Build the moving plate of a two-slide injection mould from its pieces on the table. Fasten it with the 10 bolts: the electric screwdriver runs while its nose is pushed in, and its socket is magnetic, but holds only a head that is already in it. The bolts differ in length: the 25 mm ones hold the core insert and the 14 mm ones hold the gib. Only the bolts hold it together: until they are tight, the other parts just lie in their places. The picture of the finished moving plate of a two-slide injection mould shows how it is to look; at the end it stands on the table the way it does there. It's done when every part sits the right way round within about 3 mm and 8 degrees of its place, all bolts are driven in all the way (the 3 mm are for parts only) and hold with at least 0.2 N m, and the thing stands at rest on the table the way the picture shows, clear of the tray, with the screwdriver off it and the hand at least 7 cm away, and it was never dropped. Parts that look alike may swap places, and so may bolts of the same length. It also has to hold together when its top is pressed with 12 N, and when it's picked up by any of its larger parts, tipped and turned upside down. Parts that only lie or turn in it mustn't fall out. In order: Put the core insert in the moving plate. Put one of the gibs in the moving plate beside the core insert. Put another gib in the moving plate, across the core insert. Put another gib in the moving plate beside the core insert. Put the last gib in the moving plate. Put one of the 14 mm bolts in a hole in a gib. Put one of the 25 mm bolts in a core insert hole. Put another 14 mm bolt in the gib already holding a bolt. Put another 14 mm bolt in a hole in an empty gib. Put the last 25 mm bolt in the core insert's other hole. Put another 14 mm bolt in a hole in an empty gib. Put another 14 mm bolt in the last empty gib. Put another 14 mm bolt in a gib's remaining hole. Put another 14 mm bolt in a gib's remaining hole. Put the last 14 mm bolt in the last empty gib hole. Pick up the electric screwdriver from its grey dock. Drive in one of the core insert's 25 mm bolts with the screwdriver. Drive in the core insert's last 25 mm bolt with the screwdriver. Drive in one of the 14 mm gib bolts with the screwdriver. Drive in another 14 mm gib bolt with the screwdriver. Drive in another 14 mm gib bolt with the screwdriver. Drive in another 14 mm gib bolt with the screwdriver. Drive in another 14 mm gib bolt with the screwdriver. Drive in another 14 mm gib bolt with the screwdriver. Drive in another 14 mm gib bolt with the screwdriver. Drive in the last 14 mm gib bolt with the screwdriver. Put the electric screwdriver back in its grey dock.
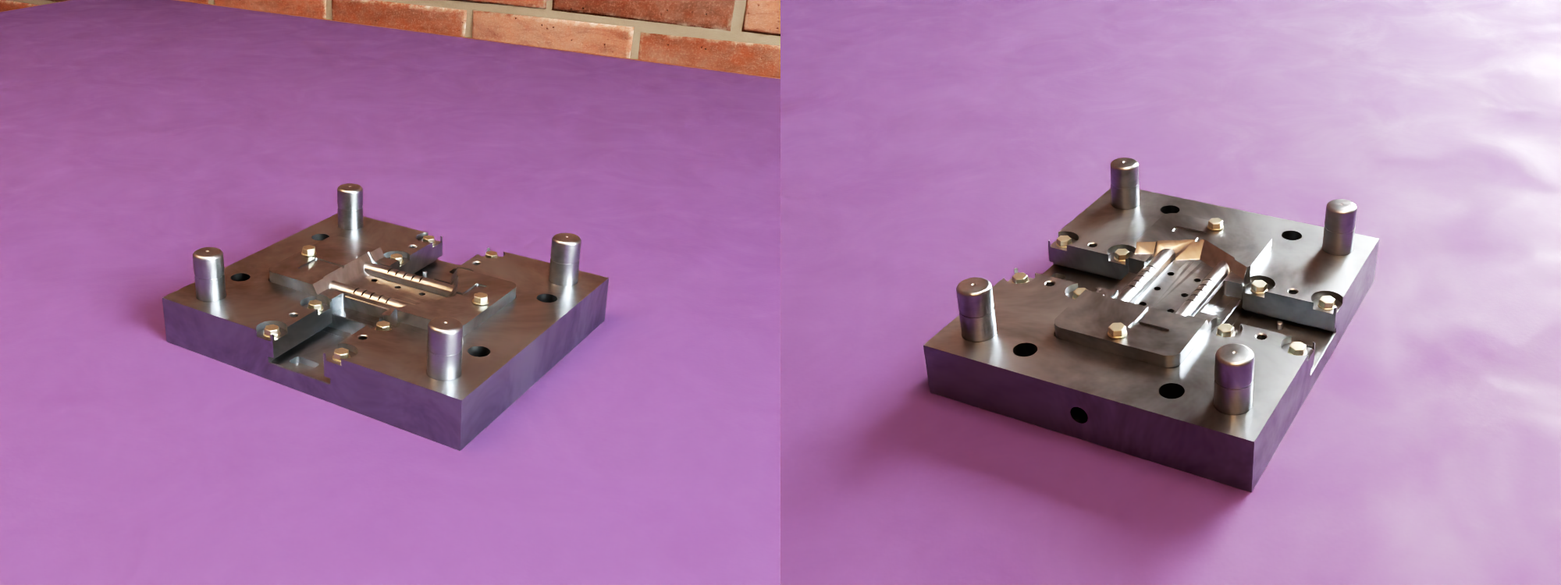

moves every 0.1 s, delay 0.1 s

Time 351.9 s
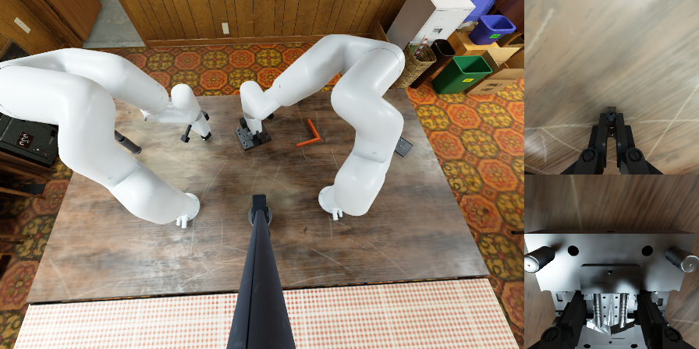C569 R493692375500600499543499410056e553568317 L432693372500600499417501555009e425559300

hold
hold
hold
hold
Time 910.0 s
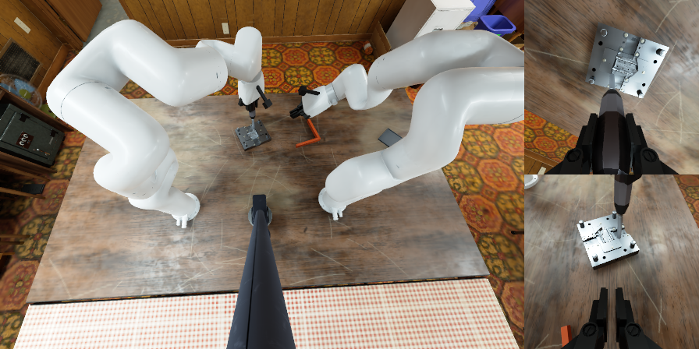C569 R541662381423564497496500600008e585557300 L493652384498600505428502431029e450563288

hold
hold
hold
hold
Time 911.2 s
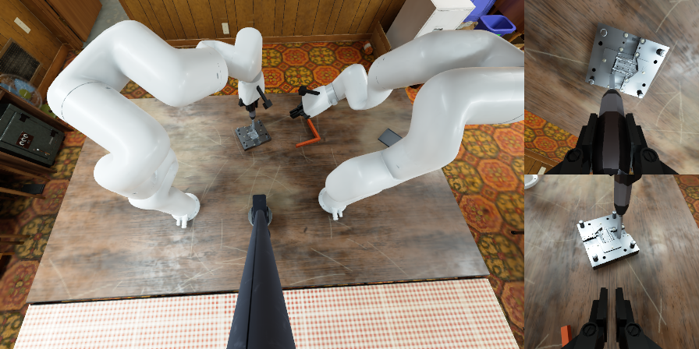C569 R541662381423564497496500600008e585557300 L493653384498600505428502431029e451563288

hold
L499506498
hold
hold
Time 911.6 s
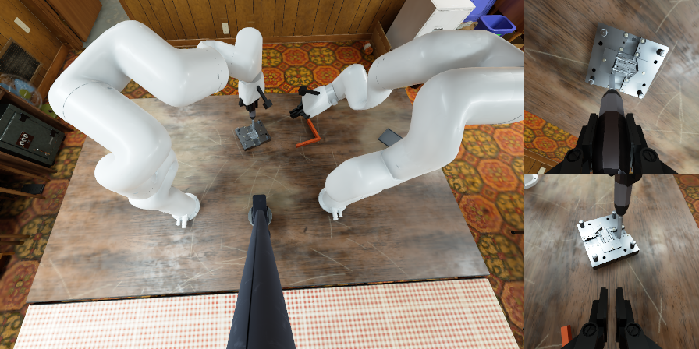C569 R541662381423564497496500600008e585557300 L493653384498600505428502431029e451563288

hold
hold
hold
hold
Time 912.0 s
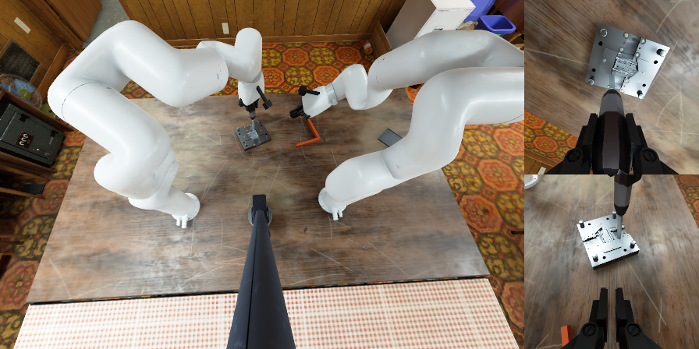C569 R541662381423564497496500600008e585557300 L493653384498600505428502431029e451563288

hold
hold
hold
hold
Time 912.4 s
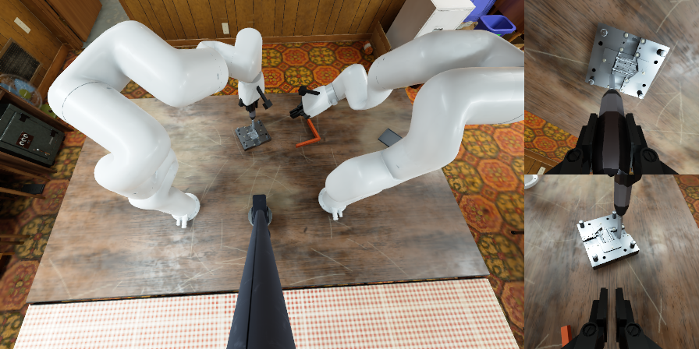C569 R541662381423564497496500600008e585557300 L493653384498600505428502431029e451563288

hold
hold
hold
hold
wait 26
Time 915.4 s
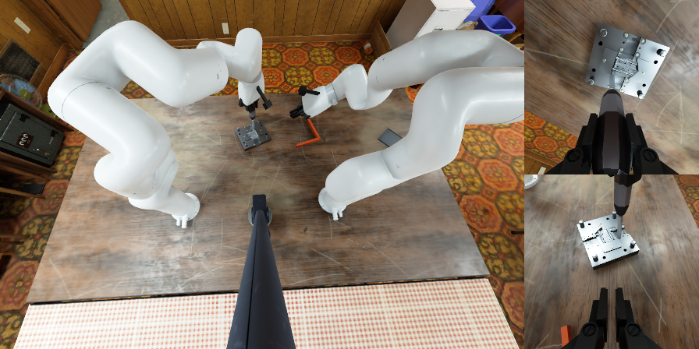C569 R541662381423564497496500600008e585557300 L493653384498600505428502431029e451563288

hold
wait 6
L500504499
L500502499
L500500499
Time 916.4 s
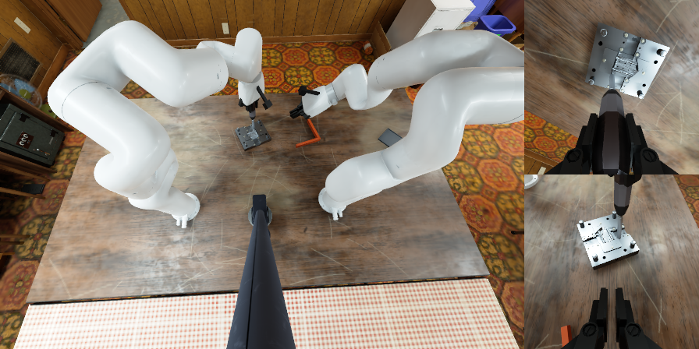C569 R541662381423564497496500600008e585557300 L493653384498600505428502431029e451563288

L500497499
L500492500
L500484501
L499476502
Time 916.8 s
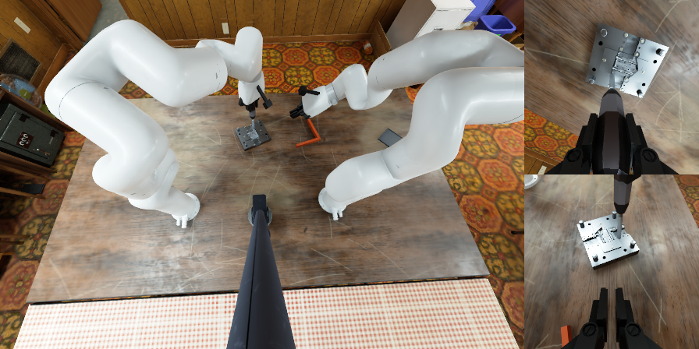C569 R541662381423564497496500600008e585557300 L493651384497600506428502431029e449563287

L497474500500499500500e487495501
L493473501500498500500
L485475503500496500500
L476477503500493500500
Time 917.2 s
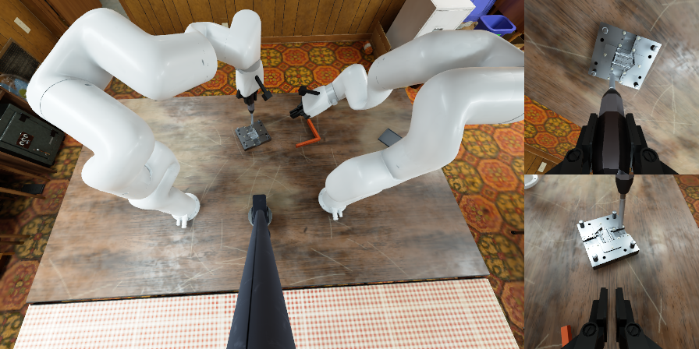C569 R541662381423564497496500600008e585557300 L491640384498600506429502430029e443560287

L465483504499490500500e474493500
L457489504499488500500e488497493
L452493504499486500500
L449492505500485500500
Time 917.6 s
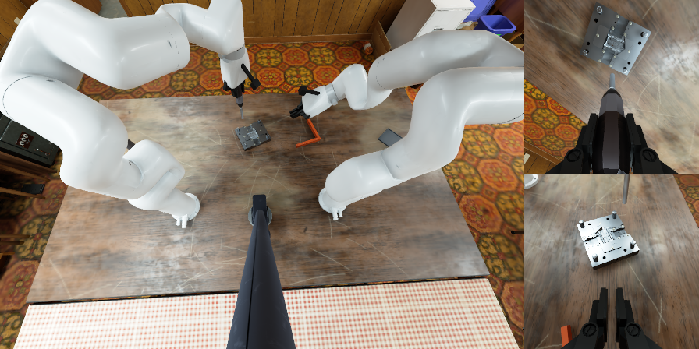C569 R541662381423564497496500600008e585557300 L476633386497600505440502420029e437558284

L445493506499485500500e510502488
L448493505499486500500
L446492505500485500500
L447492504500485500500
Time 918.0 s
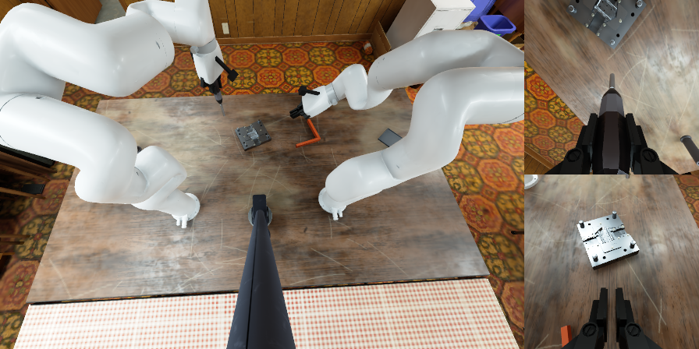C569 R541662381423564497496500600008e585557300 L453631388497600503460502408029e439559281

L448491502500485500500e503501500
L449492499500485500500
L449492495500485500500
L449492491500486501500
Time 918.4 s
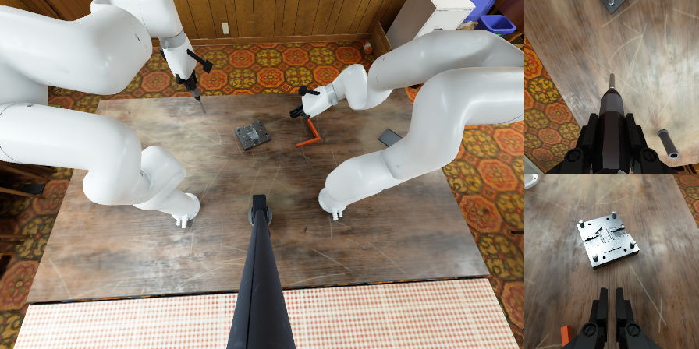C569 R541662381423564497496500600008e585557300 L430628389496600503481502402029e440559280

L449491486500487501500e507502497
L451492482499487500500
L453492479500487500500
L454492477500487500500e508503497
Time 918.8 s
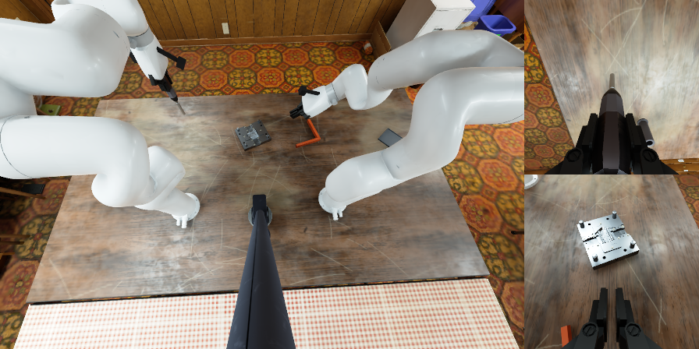C569 R541662381423564497496500600008e585557300 L409624382496600502501502400029e443560278

L454491478500487501500
L453493477499487500500
L453494477499487500500
L450493476500486501500e498499506
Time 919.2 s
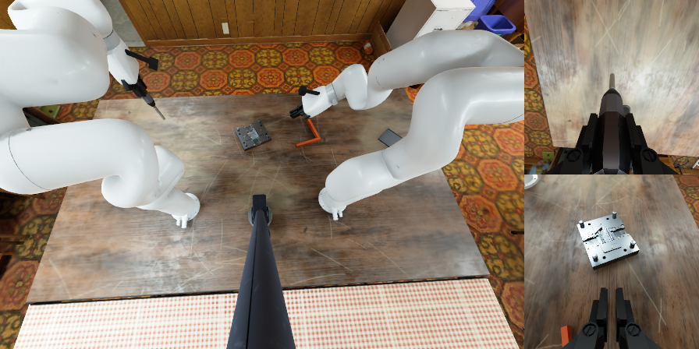C569 R541662381423564497496500600008e585557300 L389621372495600500520501402029e443560278

L453494477500487501500
L454494477500488501500
L455496478500489500500
L457498481500491500500e489497509
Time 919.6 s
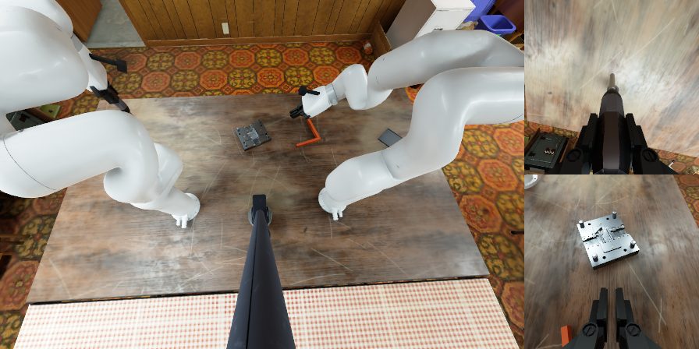C569 R541662381423564497496500600008e585557300 L368619362495600499539501408029e440559281

L460500484500493501500
L463503487500495501500
L469507491500497501500
L477512494
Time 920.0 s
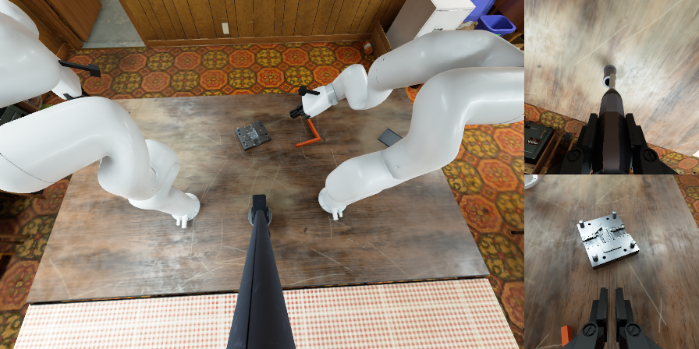C569 R541662381423564497496500600008e585557300 L352620355494600499547502412029e434558284

L484516497
L491518499
L496523499
L499525500
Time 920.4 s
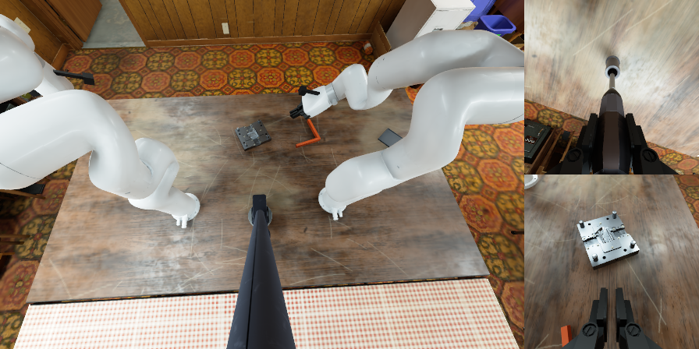C569 R541662381423564497496500600008e585557300 L346628354494600499548502412029e430557285

L501527501
L501527501
L500527500
L500525500
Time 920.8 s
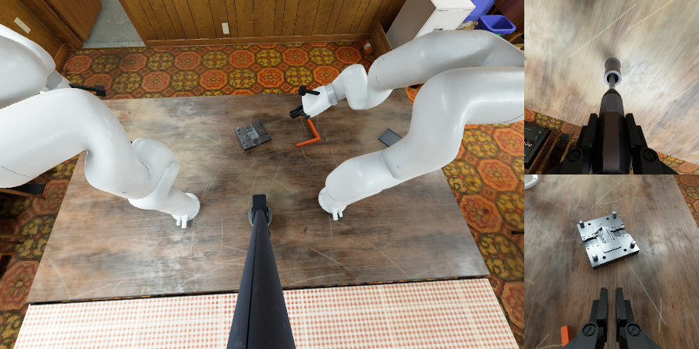C569 R541662381423564497496500600008e585557300 L345640354494600499548502412029e428557286

L500524500
L500521500
L500517499
L501513499
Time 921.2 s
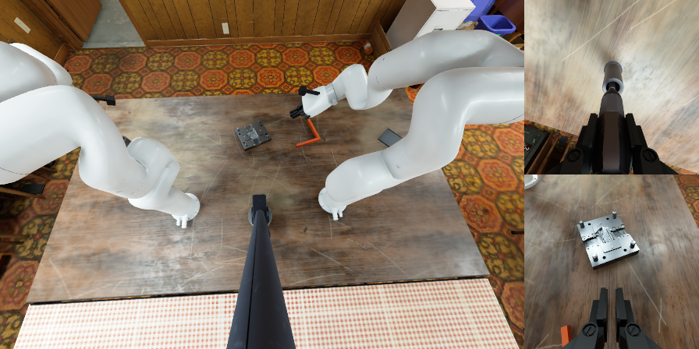C569 R541662381423564497496500600008e585557300 L345650354494600499548502412029e425557287

L500509500
L500507500
L500505500
L500504500
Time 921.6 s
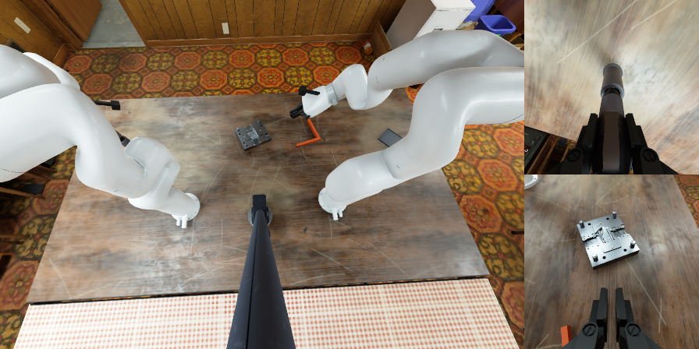C569 R541662381423564497496500600008e585557300 L345654354494600499548502412029e423557287

L500503500
L500501500
L500501501
hold
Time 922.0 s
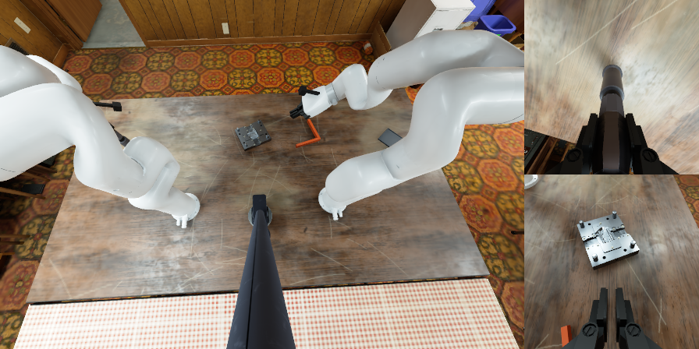C569 R541662381423564497496500600008e585557300 L346655354494600499548502412029e423557287

hold
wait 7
L500502500501500500527
hold
hold
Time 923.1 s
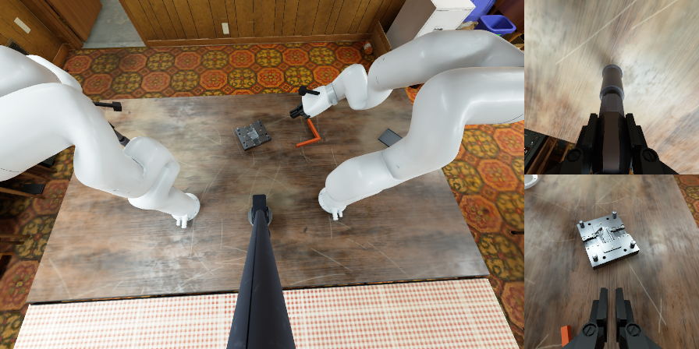C569 R541662381423564497496500600008e585557300 L345655354494600499548502412032e423557287

L500502500
hold
hold
L500499500
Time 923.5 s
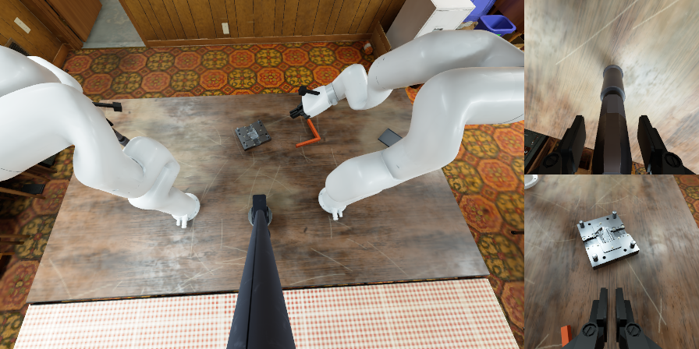C569 R541662381423564497496500600008e585557300 L345656354494600499548502412056e422557287

L500496500
L500491500
L500485500e508500501
L499479500
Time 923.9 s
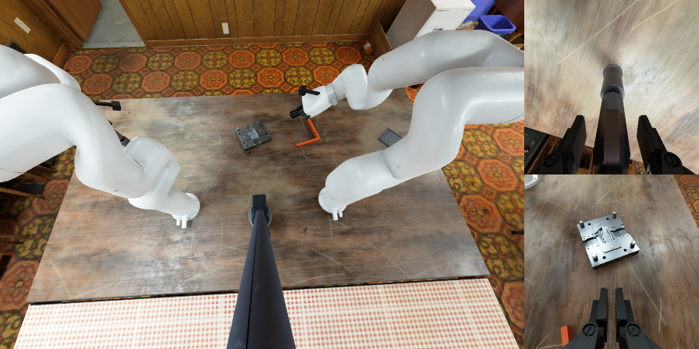C569 R541662381423564497496500600008e585557300 L345652354494600499548502412056e424557287

L500473500
L501471500
L500468502
L500472500
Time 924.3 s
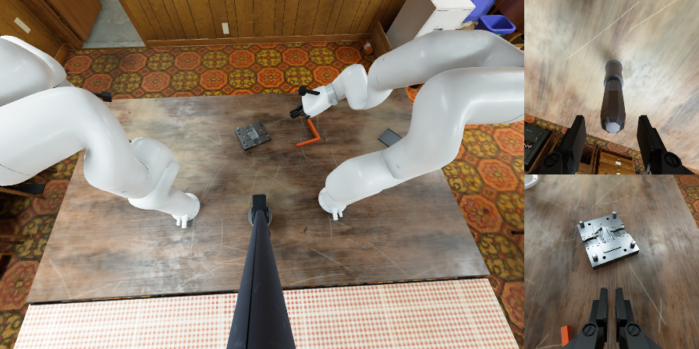C569 R541662381423564497496500600008e585557300 L346640354494600500548502412056e428557286

L499475500
L499481500
L499488499
L500492500
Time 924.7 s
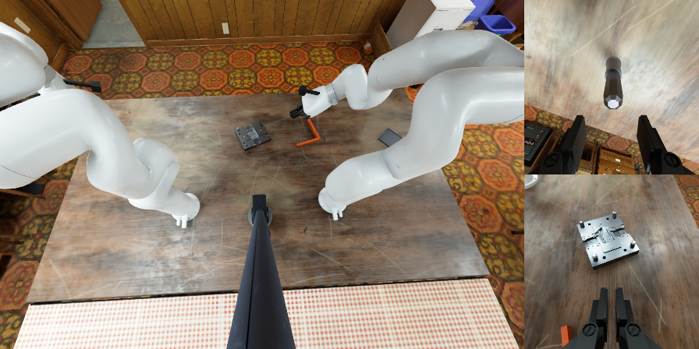C569 R541662381423564497496500600008e585557300 L345632354494600500548502412056e430557285

hold
hold
hold
hold
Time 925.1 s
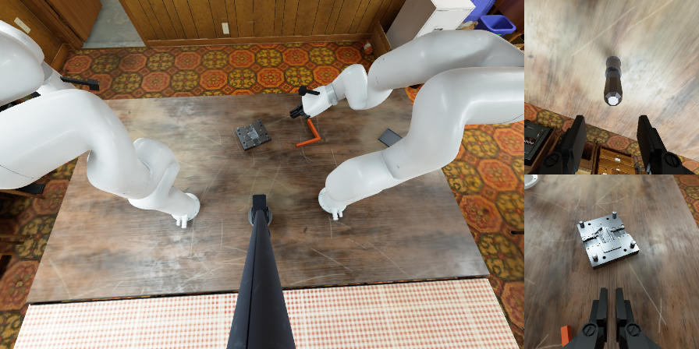C569 R541662381423564497496500600008e585557300 L345631354494600499548502412056e430557285

hold
hold
hold
hold
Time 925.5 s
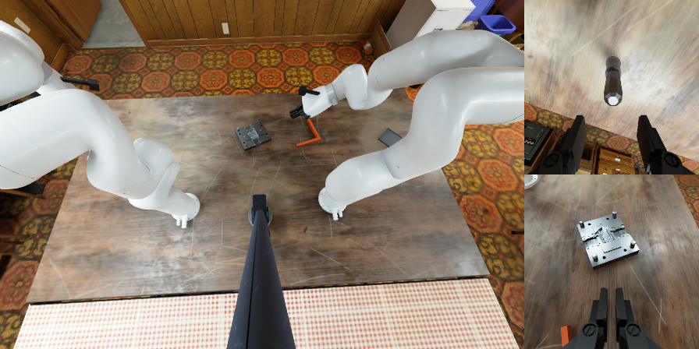C569 R541662381423564497496500600008e585557300 L345631354494600499548502412056e430557285

hold
hold
hold
hold
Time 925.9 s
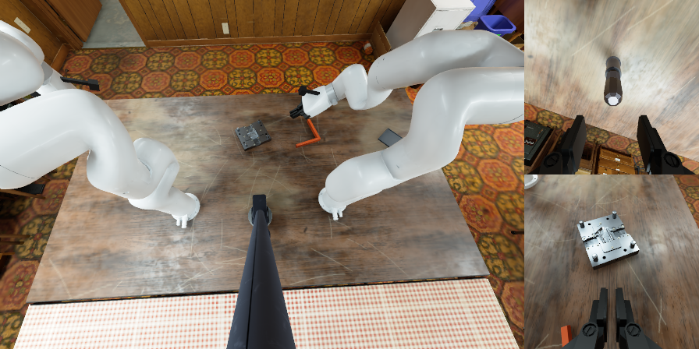C569 R541662381423564497496500600008e585557300 L345631354494600499548502412056e430557285

done
